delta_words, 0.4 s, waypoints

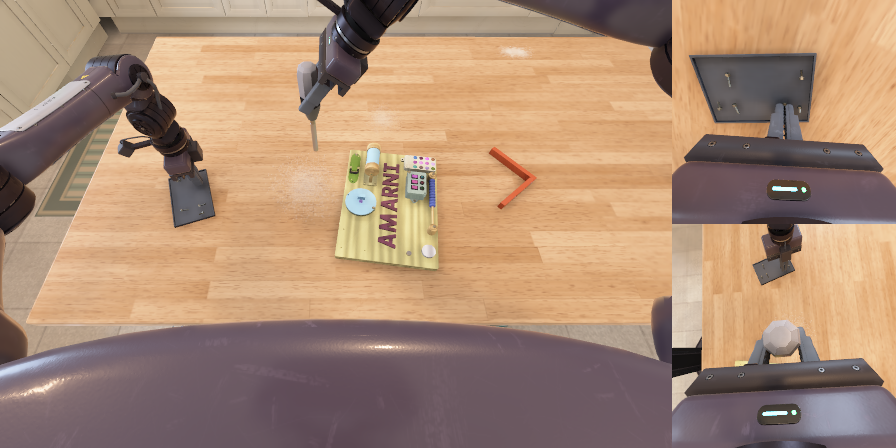R -50 368 444, -57 82 0, 0 0 100, 34. L -348 620 451, 0 100 0, -24 0 97, 2. Base. Head 0 62. Camera 639, 0 89 46, 100 0 0

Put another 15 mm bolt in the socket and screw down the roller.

R up 1 tipaway 0 close 34 L right 19 up 25 near 1 tipaway 5 cw 9 tipright 2 close 2 B500500500 E500499
